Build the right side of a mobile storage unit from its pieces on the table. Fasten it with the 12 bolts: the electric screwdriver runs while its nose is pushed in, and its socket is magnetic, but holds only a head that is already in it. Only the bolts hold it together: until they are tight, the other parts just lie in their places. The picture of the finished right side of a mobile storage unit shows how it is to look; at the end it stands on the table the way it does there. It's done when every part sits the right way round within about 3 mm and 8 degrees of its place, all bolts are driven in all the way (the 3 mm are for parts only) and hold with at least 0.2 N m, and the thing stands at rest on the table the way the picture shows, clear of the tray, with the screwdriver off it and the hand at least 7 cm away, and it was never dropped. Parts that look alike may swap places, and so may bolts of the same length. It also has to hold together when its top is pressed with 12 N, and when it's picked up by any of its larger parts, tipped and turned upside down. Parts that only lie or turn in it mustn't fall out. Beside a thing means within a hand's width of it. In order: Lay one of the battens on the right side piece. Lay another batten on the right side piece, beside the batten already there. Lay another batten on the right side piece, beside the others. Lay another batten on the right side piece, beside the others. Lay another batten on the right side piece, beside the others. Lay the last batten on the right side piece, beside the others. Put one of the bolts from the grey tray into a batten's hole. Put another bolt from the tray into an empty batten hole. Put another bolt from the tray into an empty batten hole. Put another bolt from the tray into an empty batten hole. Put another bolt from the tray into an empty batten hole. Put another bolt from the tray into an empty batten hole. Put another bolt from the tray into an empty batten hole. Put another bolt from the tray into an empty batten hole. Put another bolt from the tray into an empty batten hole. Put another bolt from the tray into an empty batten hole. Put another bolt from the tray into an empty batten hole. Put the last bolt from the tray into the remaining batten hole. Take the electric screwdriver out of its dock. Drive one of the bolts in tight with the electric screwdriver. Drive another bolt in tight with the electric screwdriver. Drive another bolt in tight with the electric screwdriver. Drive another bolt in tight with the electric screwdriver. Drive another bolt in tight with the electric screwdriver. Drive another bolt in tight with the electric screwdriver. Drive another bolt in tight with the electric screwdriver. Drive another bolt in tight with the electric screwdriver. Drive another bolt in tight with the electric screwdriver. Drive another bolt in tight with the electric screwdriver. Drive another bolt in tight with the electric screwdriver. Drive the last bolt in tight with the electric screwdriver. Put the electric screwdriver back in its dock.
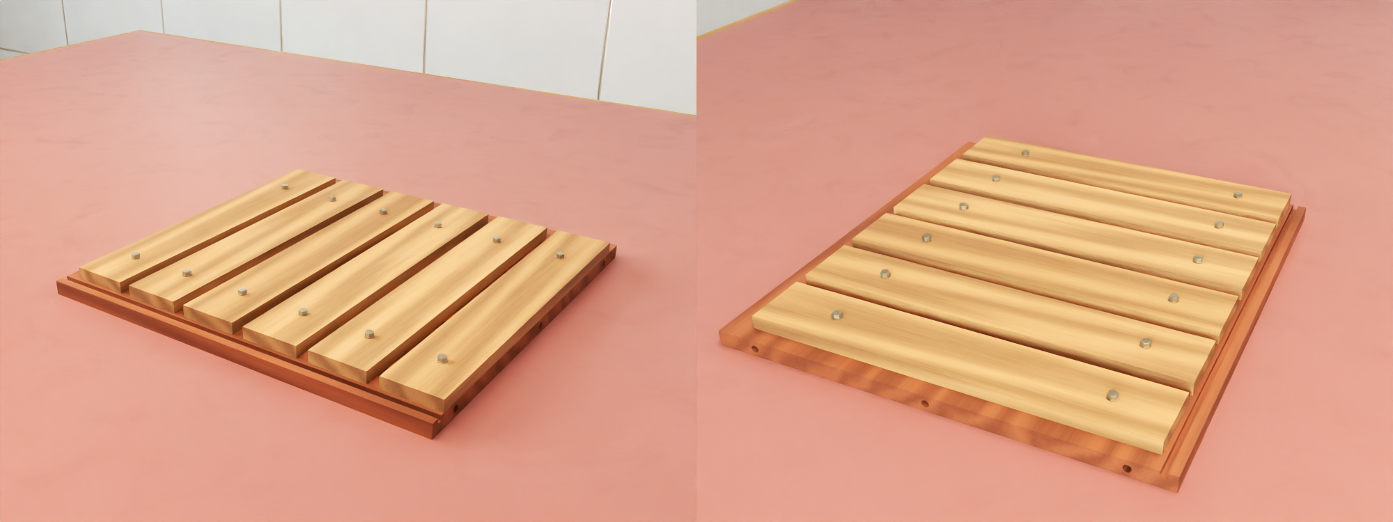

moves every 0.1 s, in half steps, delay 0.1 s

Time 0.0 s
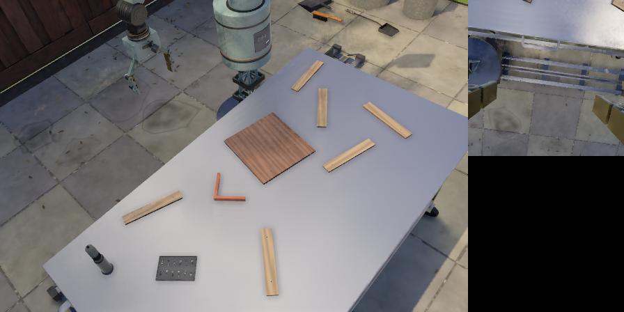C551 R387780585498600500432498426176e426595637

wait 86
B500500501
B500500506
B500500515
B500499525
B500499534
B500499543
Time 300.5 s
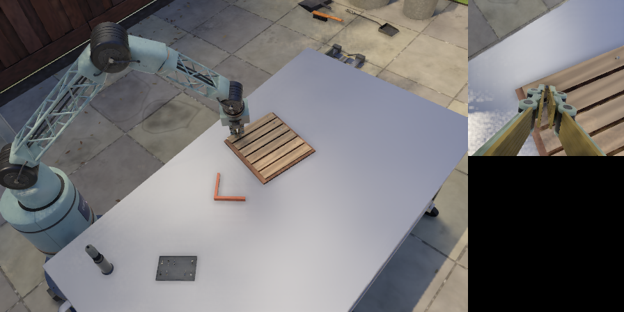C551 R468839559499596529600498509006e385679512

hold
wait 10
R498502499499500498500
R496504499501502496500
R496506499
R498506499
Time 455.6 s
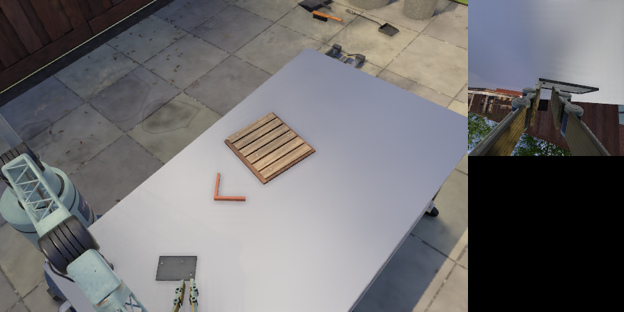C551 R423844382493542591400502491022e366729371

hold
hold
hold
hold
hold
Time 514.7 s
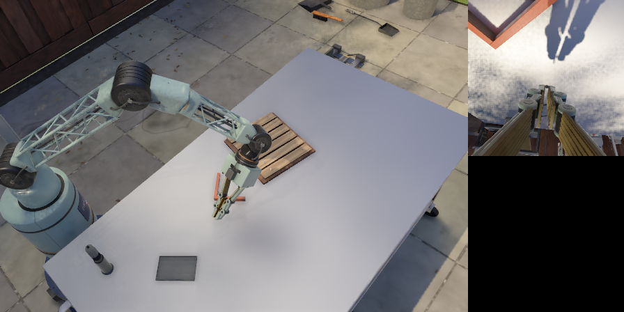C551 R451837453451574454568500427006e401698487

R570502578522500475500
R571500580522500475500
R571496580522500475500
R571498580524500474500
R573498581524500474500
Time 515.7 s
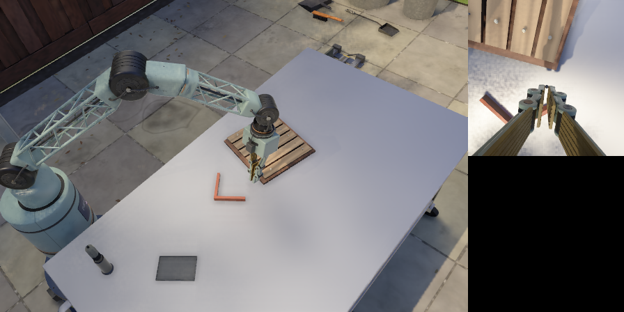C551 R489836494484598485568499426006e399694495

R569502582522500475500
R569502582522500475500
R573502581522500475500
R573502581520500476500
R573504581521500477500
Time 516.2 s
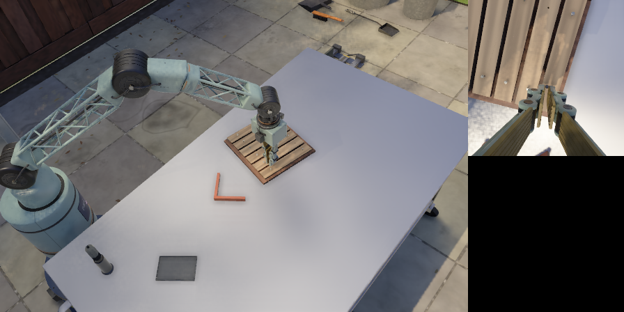C551 R508835515503600501568499426006e399696499

R572506583519500478500
R568510576519500480500
R562510570515500481500
R554510559514500484500
R545512556513500486500
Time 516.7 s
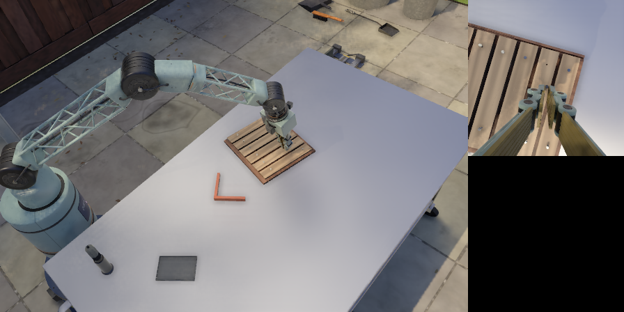C551 R525836535517598513568498426006e403703504

R534516540509500489500
R523518523506500492500
R513516509
hold
hold
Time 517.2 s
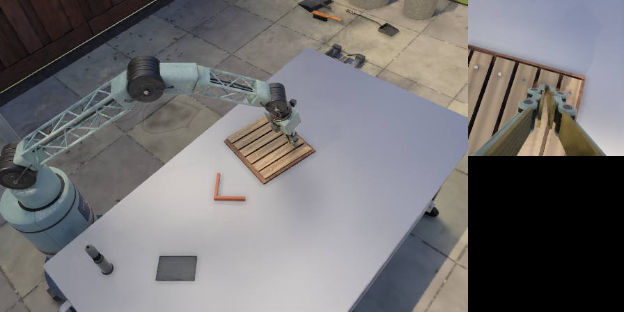C551 R532839543522596518568498426006e405708507

hold
hold
hold
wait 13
R500502500
R500506500
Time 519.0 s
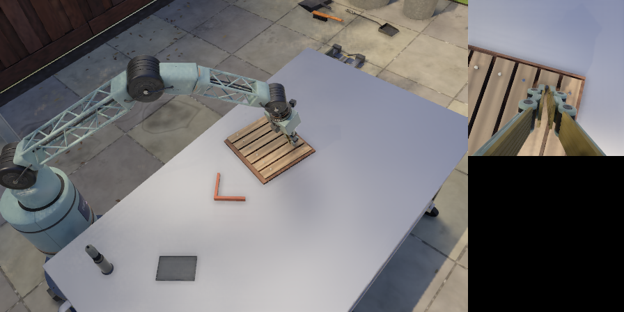C551 R532839542523596518568498426006e405708507

R500508500499500498500
R500508500
R500506500
R500506500
R500504500
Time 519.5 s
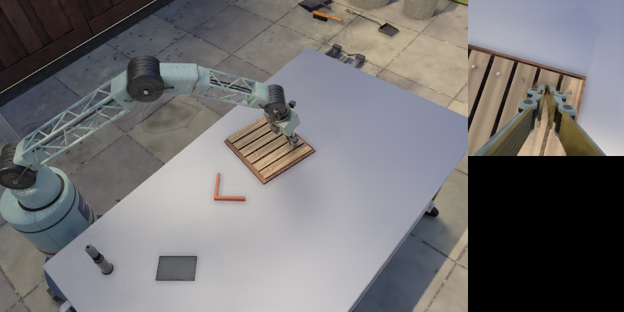C551 R532841542523596518568497426006e405708507

R500502500
R500502500
R500504500
hold
hold
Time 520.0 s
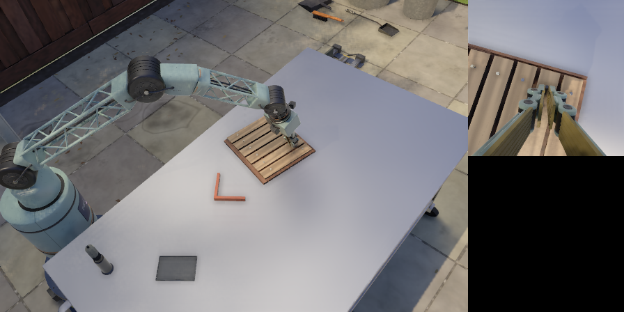C551 R532842542523596518568497426006e406708507

hold
hold
hold
hold
hold
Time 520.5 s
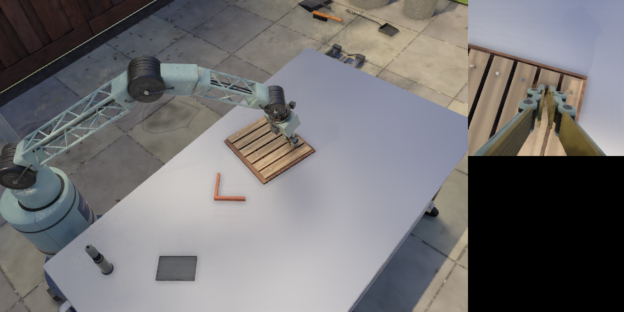C551 R532842542523596518568497426006e406709507

hold
hold
hold
hold
hold
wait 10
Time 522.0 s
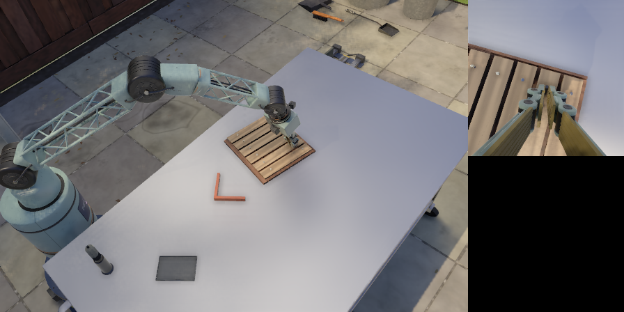C551 R532842542523596518568497426006e406709507

hold
hold
hold
hold
hold
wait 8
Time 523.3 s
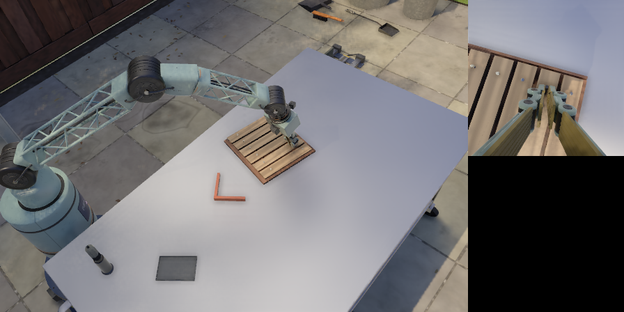C551 R532842542523596518568497426006e406709507

hold
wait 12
R500500500500500500514
R500500500500500500506
hold
hold
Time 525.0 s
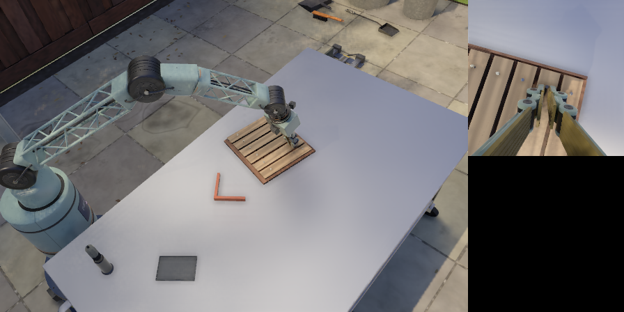C551 R532842542523596518568497426014e406709507

hold
R500488500
R499474498
R499458496
R499456496
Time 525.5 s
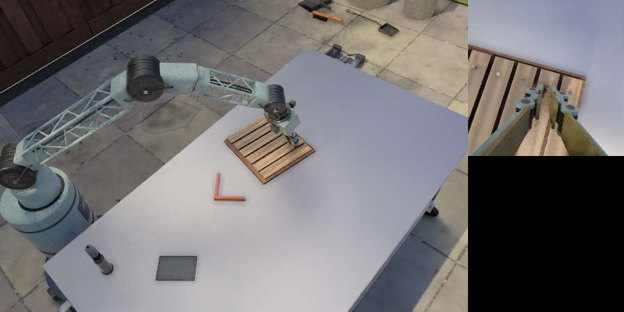C551 R532839542524595518568497426012e405707507

R499468498
hold
hold
hold
hold
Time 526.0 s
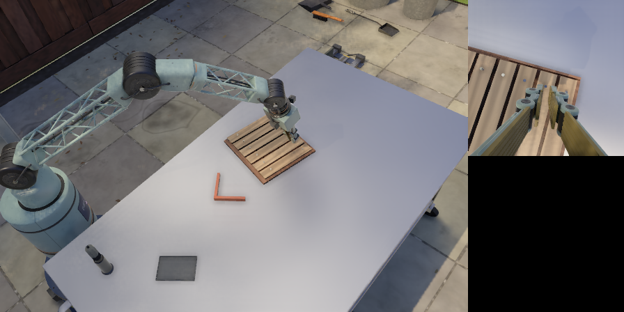C551 R532833542524596518568497426012e403704506

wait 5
B502501500
B508504499
B517508498
B526513496
B534518495
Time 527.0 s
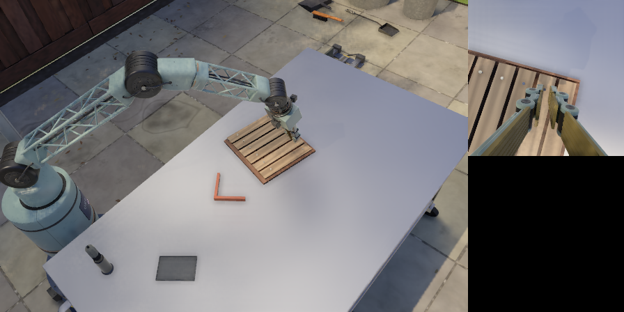C551 R534833543524595518567497426012e406704508

R501500502 B542522495
B549525494
B554529493
B558532492
B561533492
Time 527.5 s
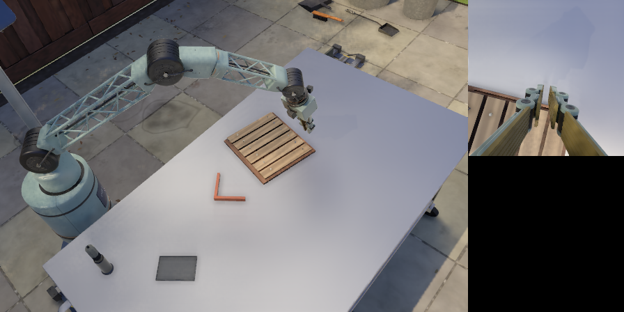C551 R553833556524595518566497425012e424704523

B564534491
B564535491
B562536491
B560535492
B557533493
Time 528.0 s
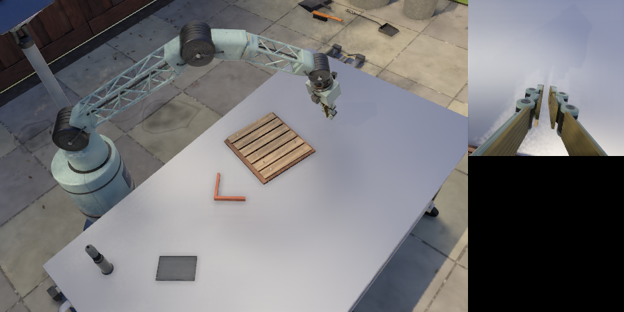C551 R580833574524596517564497423012e450704545

B553531493
B547528493
B540524494
B533520496
B525516497
